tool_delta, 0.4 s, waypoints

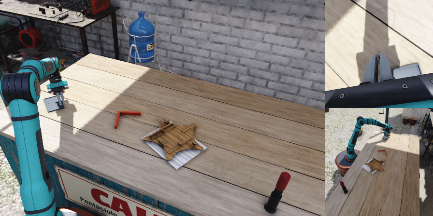R -559 915 1228, 26 80 -53, -89 -1 -45, 6. Base. Camera 1732, 1 61 79, 100 -2 0

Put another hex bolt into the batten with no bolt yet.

R593385554511470480494 B500500500
